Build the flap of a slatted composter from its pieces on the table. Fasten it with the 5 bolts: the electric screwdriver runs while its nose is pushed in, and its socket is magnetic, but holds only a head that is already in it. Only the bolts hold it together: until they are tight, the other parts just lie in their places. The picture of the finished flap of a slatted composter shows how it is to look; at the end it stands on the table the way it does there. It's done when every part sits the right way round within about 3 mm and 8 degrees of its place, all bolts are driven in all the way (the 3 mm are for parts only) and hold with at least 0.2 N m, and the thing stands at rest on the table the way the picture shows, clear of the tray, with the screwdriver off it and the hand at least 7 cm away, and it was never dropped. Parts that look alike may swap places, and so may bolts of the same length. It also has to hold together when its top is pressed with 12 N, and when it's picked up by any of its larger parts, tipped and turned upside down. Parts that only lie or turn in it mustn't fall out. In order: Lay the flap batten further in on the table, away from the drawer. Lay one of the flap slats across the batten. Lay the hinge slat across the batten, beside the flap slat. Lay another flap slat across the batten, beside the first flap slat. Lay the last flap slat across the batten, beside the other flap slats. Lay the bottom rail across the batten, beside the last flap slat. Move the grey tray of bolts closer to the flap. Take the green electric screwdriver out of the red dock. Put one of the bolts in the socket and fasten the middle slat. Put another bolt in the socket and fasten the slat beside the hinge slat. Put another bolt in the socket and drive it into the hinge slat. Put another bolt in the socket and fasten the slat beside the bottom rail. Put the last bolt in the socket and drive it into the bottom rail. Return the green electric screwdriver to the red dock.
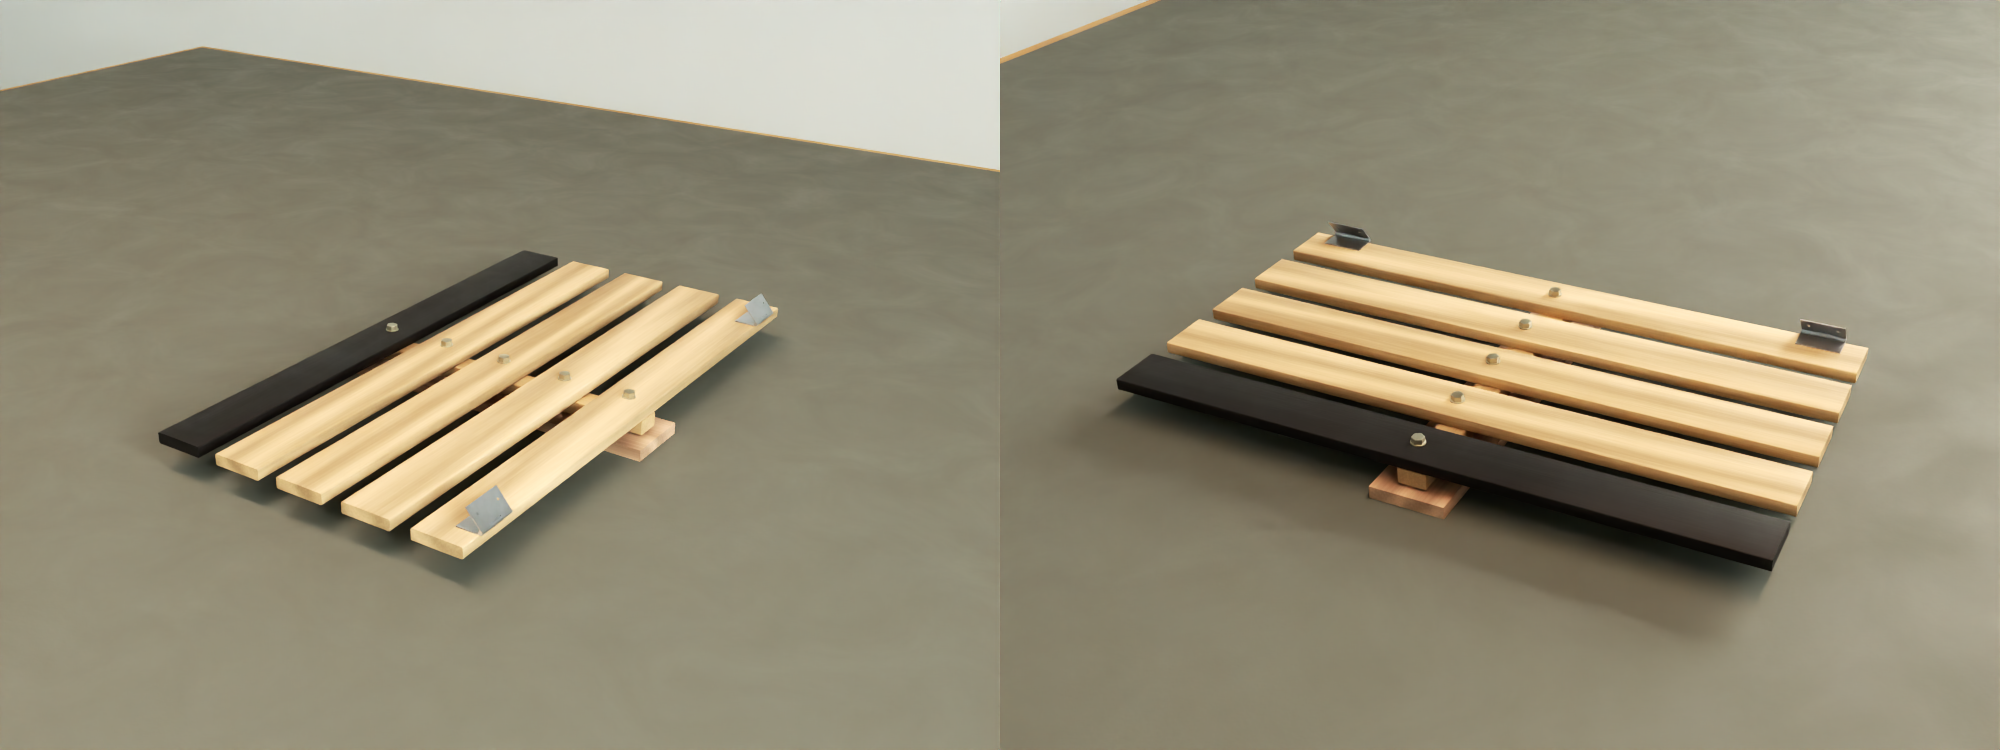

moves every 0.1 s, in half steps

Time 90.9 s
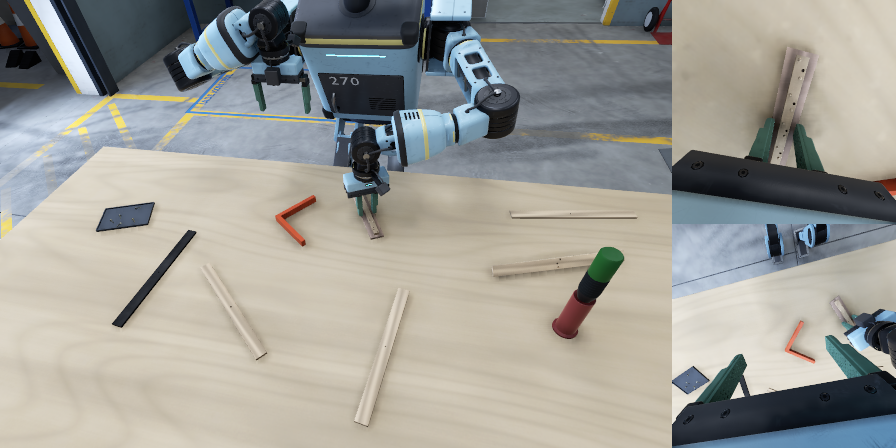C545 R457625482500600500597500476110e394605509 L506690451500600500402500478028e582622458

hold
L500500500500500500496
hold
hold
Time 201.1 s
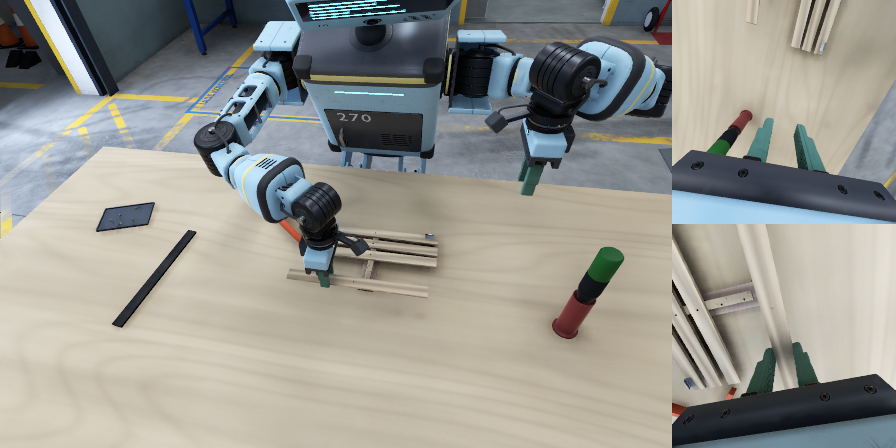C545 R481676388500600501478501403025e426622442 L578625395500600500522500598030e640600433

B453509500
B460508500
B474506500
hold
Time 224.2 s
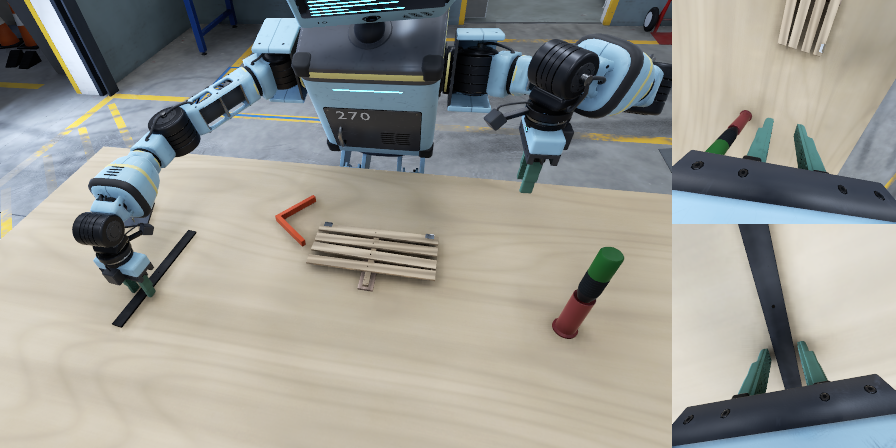C545 R365692395500600500595500468038e389626468 L577624394500600499521501598030e638599431

hold
hold
hold
hold
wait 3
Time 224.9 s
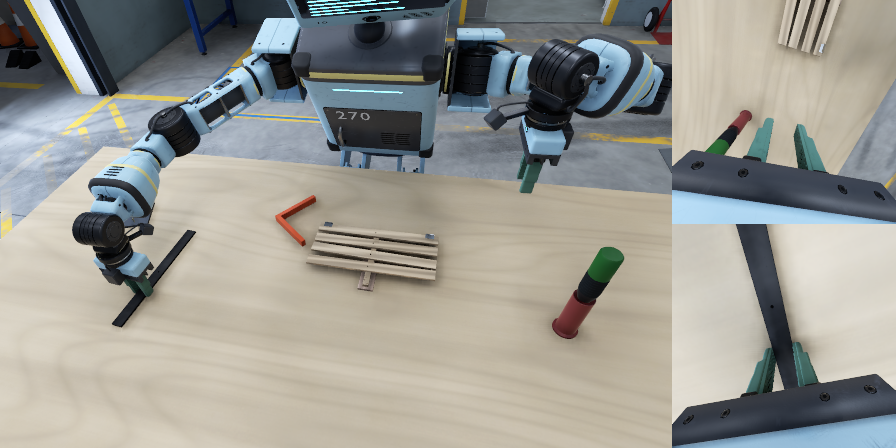C545 R365692395500600500595500468025e389626468 L577624394500600499521501598030e638599431

R500490500
R502464500e489478508
R512442500500498500500
R536434500500488500500
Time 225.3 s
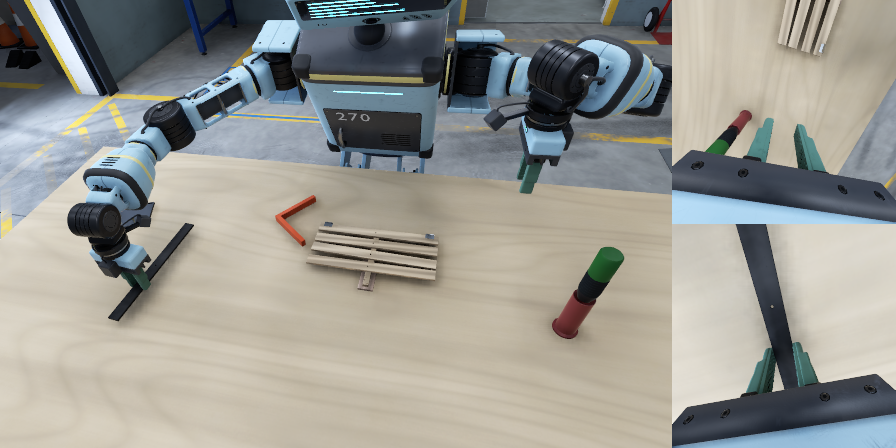C545 R367683395500600500595500469025e387623469 L577624394500600499521501598030e638600431

R566444497500478500500
R588468495500472500500
R604490492502468498500
R609500496502466498500e505500493
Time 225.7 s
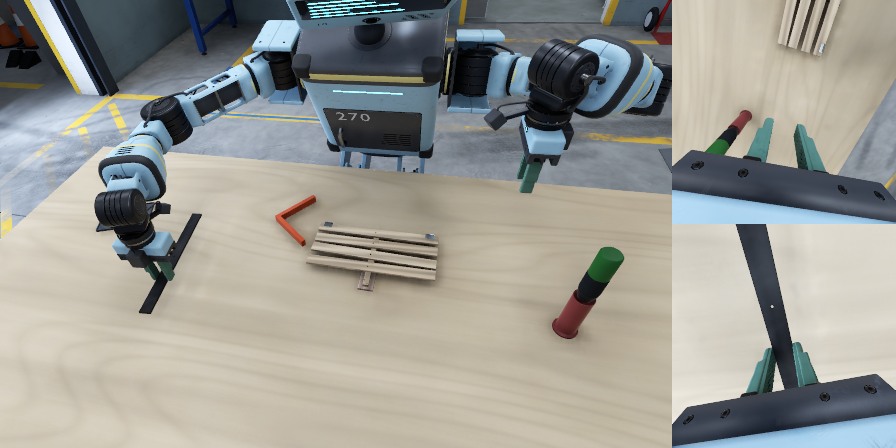C545 R387677394500600500600500491025e385620471 L577624394500600499521501598030e638600431

R609500498500466500500
R607498496500466500500
R609502496502466498500
R607500496502466498500e521500470
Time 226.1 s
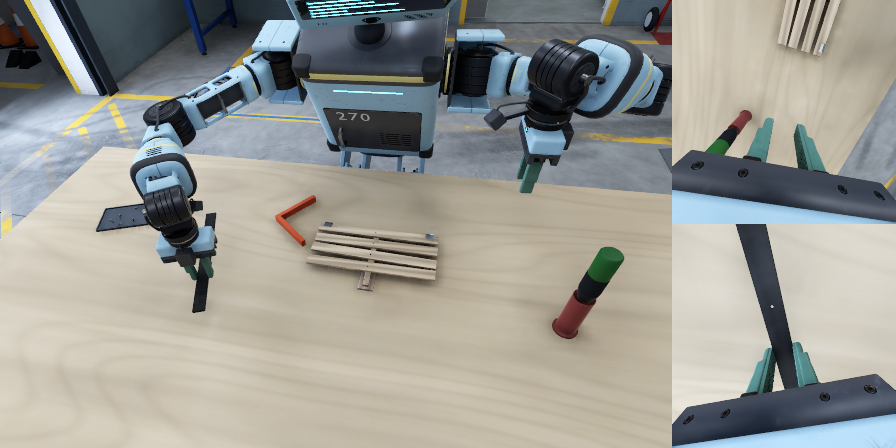C545 R410677393500600500599500516025e387621468 L577625394500600499521501598030e638600431

R607498494500466500500
R607496494500468500500
R608498494500466500500
R608500494500466500500
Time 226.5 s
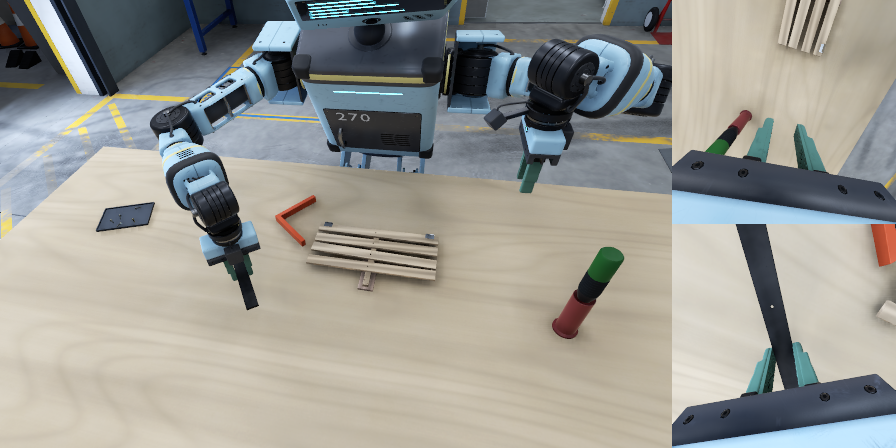C545 R434677392500600500591501541025e394622460 L577624394500600499521501598030e638600431

R608500494500466498500e546500458
R607498496500466498500
R605496496500468500500
R605500498500468500500
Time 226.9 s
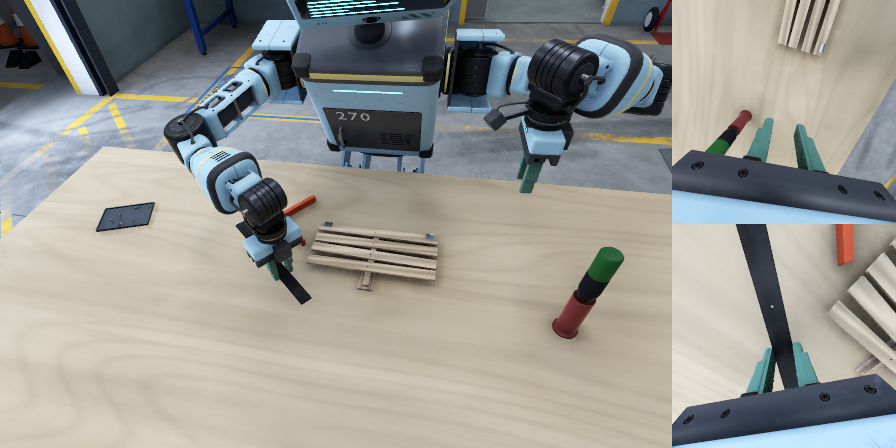C545 R457676391500600500578500562025e405622450 L577625394500600499521500598030e638600431

R603498497500466500500e562498459
R605498496500466500500
R605496496500466500500
R607498496500466500500
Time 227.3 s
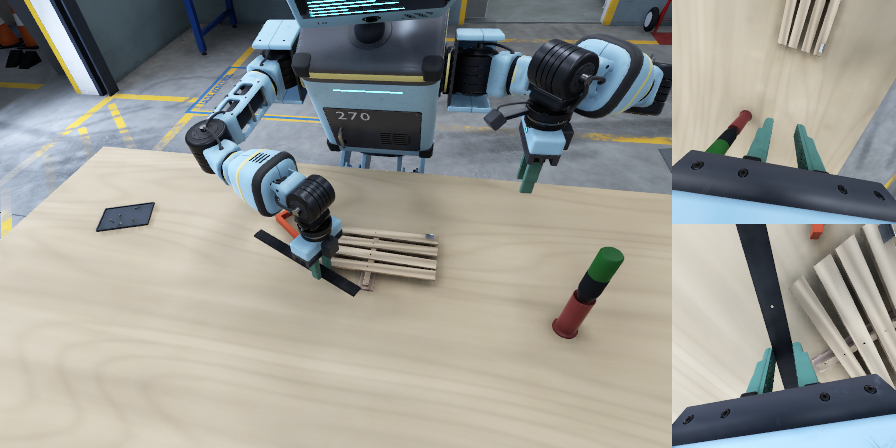C545 R479676390500600500560500580025e419622442 L577625394500600499521501598030e638599431

R606496492500468500500e581492466
R604498492500468498500
R602500493500466498500
R605500494500466500500
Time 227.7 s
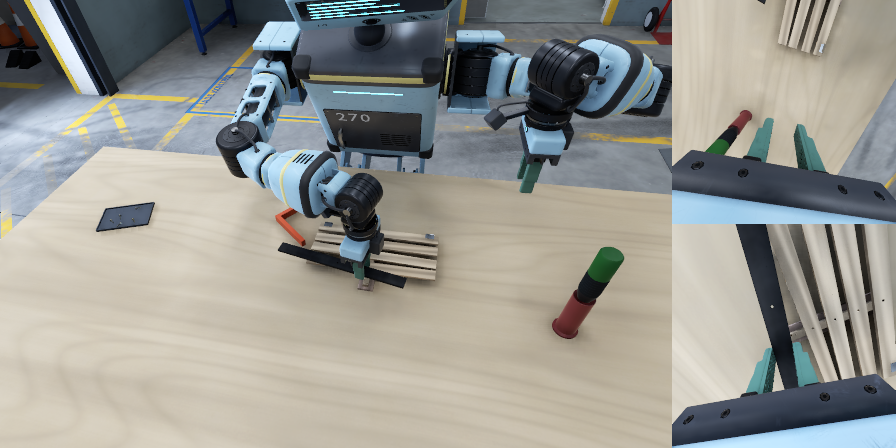C545 R502676388500600501538499592025e438621435 L577624394500600499521501598030e637600431

R594508494498470500500
R568530495498478500500
R538546496500486500500e543516501
R514546500
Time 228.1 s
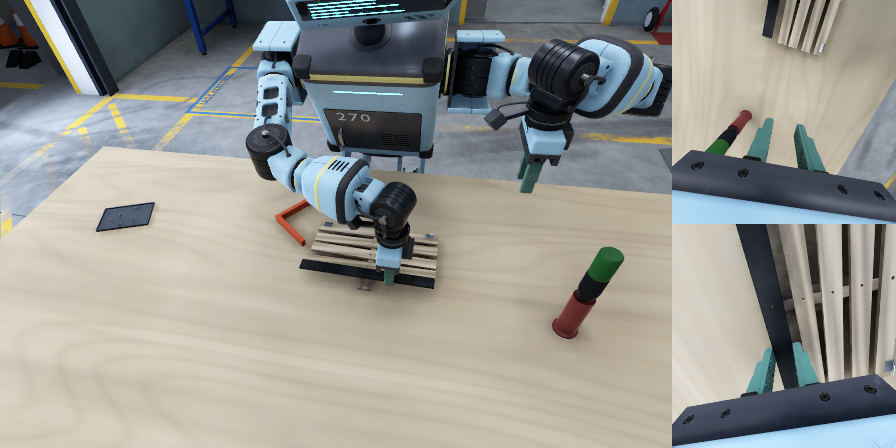C545 R515683388500600501524499597025e453624434 L577624394500600499521501598030e638600431

R502532502
R498518502
hold
hold
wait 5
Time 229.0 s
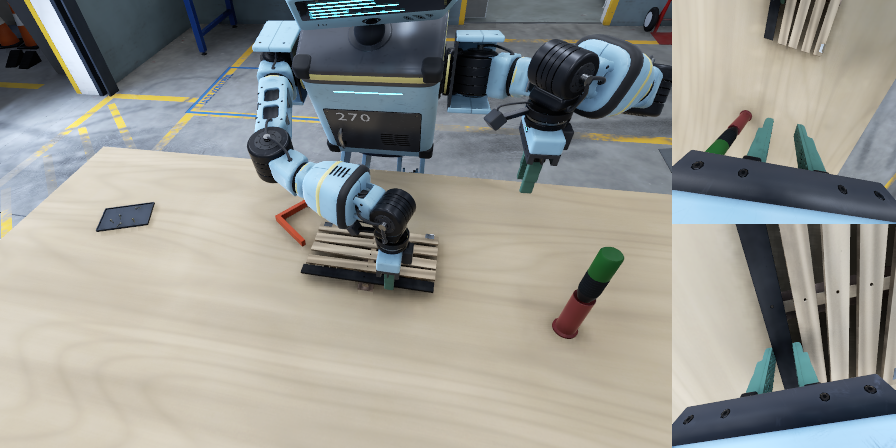C545 R515686388500600500524500597025e454626434 L577624394500600499521501598030e638600431

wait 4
R502500500
R502502500500502500500
R504506499500504500500
R502508500500504500500
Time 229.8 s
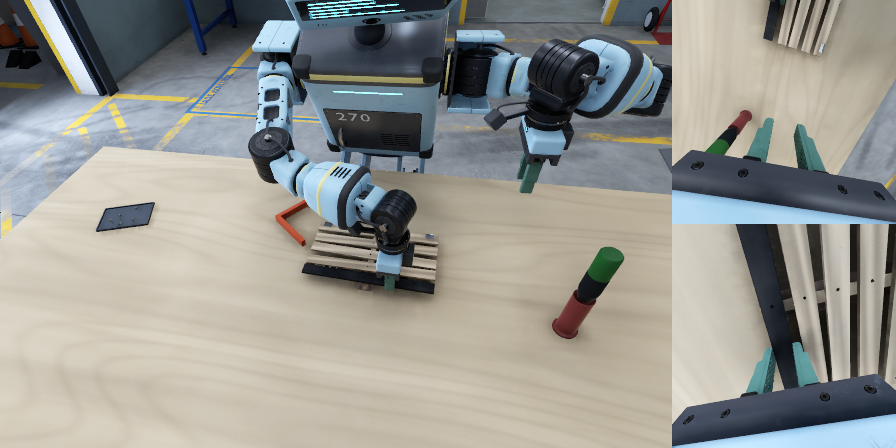C545 R515687388500600500526500597025e454626435 L577624394500600499521501598030e638600431

R502508500
R500508500
R500506500
R500508500
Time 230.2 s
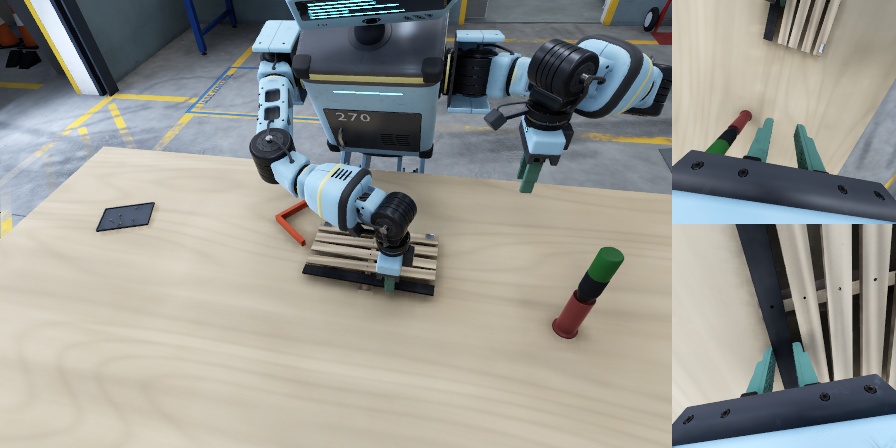C545 R515688388500600501527500596025e455627435 L577624394500600499521501598030e638600431

R502508500
R500498500
hold
hold
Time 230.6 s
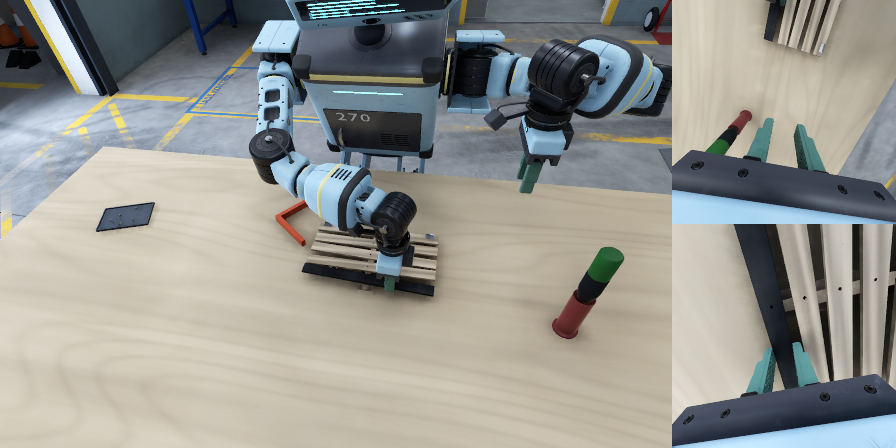C545 R515688388500600500526500596025e454627435 L577624394500600499521501598030e638600431

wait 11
R502500500
R502502500
R500504502
hold
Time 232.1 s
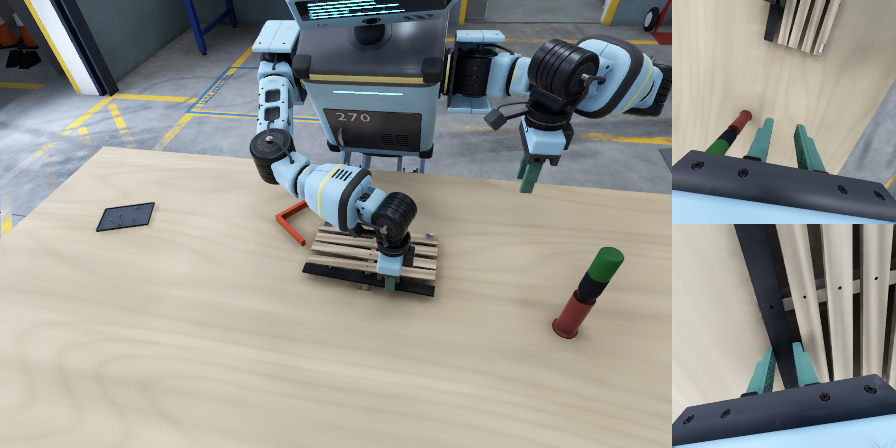C545 R515688388500600500526500596025e455627435 L577624394500600499521501598030e638600431

hold
R500500500
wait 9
R500498500
R500494500
R500494500
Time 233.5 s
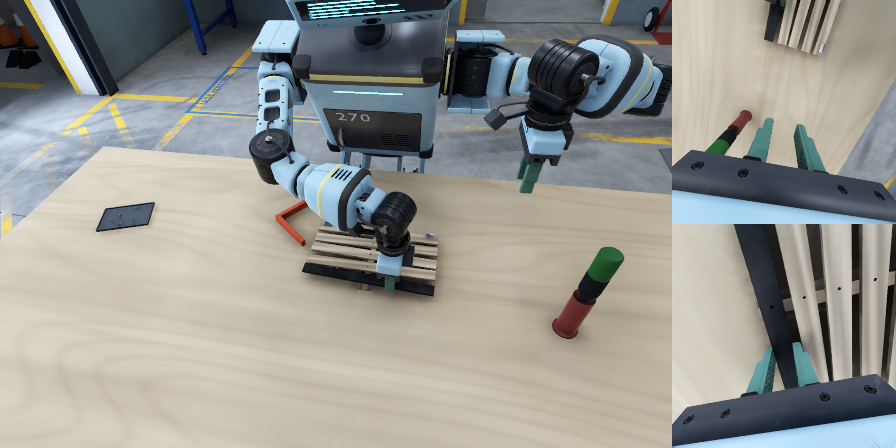C545 R515688388500600500527500596025e454627435 L577624394500600499521501598030e638600431

R500496500
hold
hold
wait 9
R500504500
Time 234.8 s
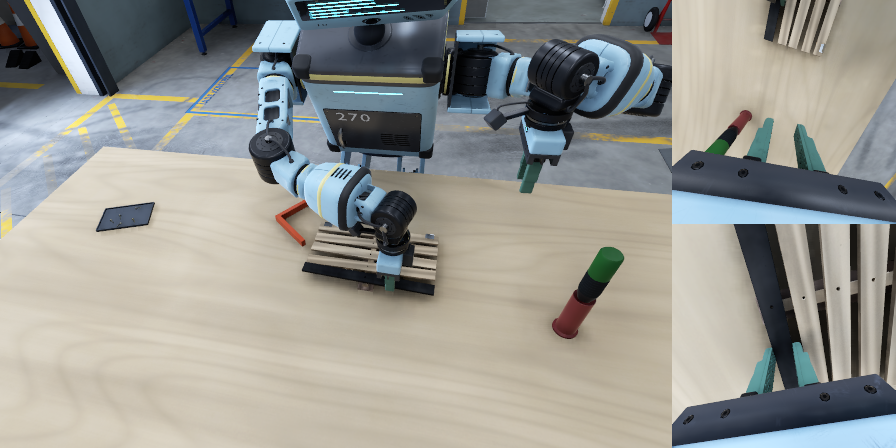C545 R515687388500600500527500596025e454627435 L577624394500600499521501598030e638600431

R498506500
R498508500
R498508500
R500500500
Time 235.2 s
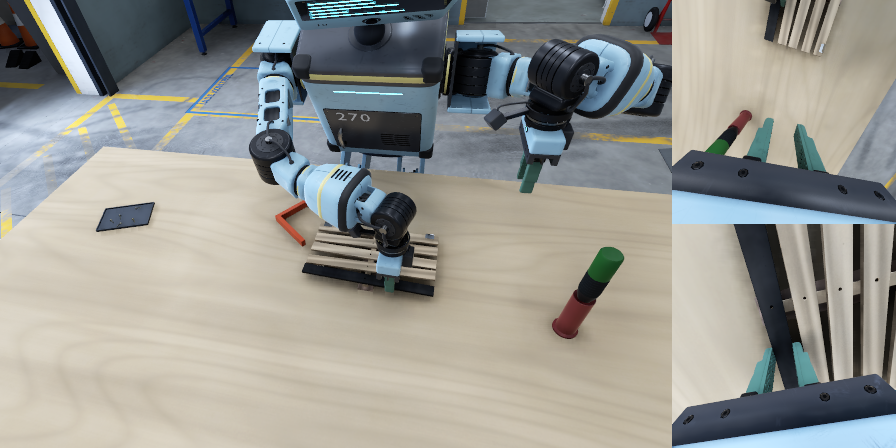C545 R515689388500600500526500596025e454627435 L577624394500600499521501598030e638600431

hold
hold
hold
hold
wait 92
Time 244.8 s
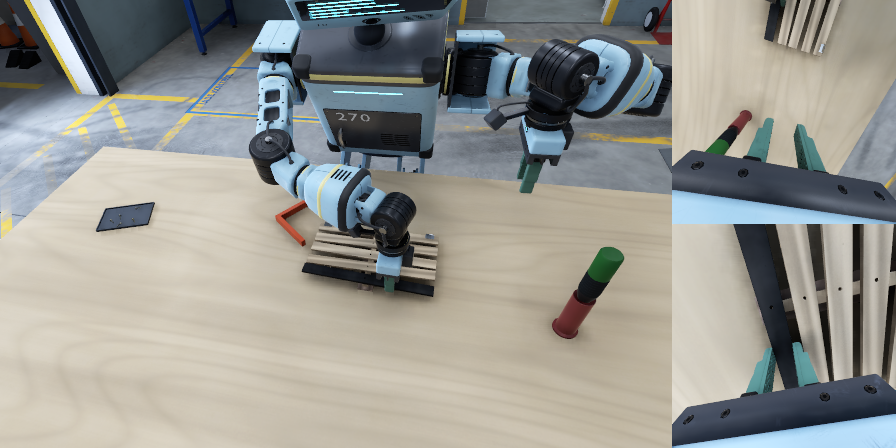C545 R515688388500600500527500596025e454627435 L577624394500600499521501598030e638600431

R500500500500500500515
R500500500500500500505
hold
hold
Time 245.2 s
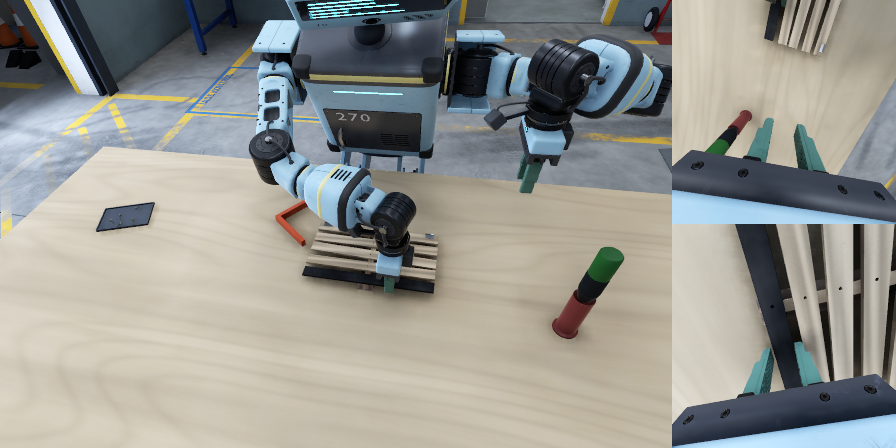C545 R515688388500600500526500596030e454627435 L577624394500600499521501598030e638600431

hold
hold
R500498500
R500494498
